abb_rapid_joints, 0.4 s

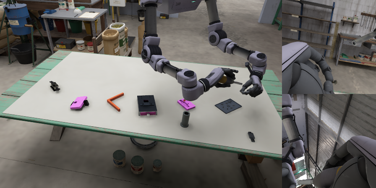R joints 19 15 78 115 -82 -117, 535 -107 316, 47 82 -34, -34 52 79, 25, tips 15 21 124, 22 63 125, 5 61 125, -11 55 122, -36 83 110. L joints 23 -2 67 68 -65 -30, 563 22 195, -16 -78 -60, -87 40 -29, 0, tips 16 -41 108, 21 -52 109, 5 -45 64, -12 -42 57, -28 -39 52. Torso joints 605. Base. Camera 990 -945 827, -67 47 -58, 56 83 1
T_ROB_R: MoveAbsJ [18.6,14.8,77.7,115.2,-81.8,-116.9], vmax, fine, tool0;
T_ROB_R: g_MoveTo 25.3;
T_ROB_R: Set_thumb [14.6,21.4,124.2];
T_ROB_R: Set_index [21.8,62.6,125.5];
T_ROB_R: Set_middle [5.0,60.8,125.3];
T_ROB_R: Set_ring [-11.5,55.0,121.9];
T_ROB_R: Set_little [-35.7,83.4,109.9];
T_ROB_L: MoveAbsJ [22.8,-2.5,66.9,68.0,-65.4,-30.2], vmax, fine, tool0;
T_ROB_L: g_MoveTo 0.0;
T_ROB_L: Set_thumb [15.8,-40.9,107.9];
T_ROB_L: Set_index [21.3,-51.6,109.4];
T_ROB_L: Set_middle [5.0,-44.5,64.4];
T_ROB_L: Set_ring [-11.7,-41.8,57.2];
T_ROB_L: Set_little [-27.5,-39.3,52.2];
Set_torso [605.3];
Set_base [0.0,0.0,0.0];

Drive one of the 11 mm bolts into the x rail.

T_ROB_R: MoveAbsJ [18.5,14.9,77.9,115.1,-81.7,-116.6], vmax, fine, tool0;
T_ROB_R: g_MoveTo 10.6;
T_ROB_R: Set_thumb [19.6,60.4,109.2];
T_ROB_R: Set_index [19.9,37.0,113.7];
T_ROB_R: Set_middle [5.0,47.1,118.5];
T_ROB_R: Set_ring [-11.6,55.5,121.9];
T_ROB_R: Set_little [-35.9,83.4,109.9];
T_ROB_L: MoveAbsJ [22.9,-2.6,66.9,68.4,-65.0,-29.9], vmax, fine, tool0;
T_ROB_L: Set_thumb [17.2,-43.9,106.7];
T_ROB_L: Set_index [21.3,-47.6,106.6];
T_ROB_L: Set_ring [-11.5,-41.2,57.9];
T_ROB_L: Set_little [-27.1,-38.6,52.9];
Set_base [-0.1,-0.2,0.0];
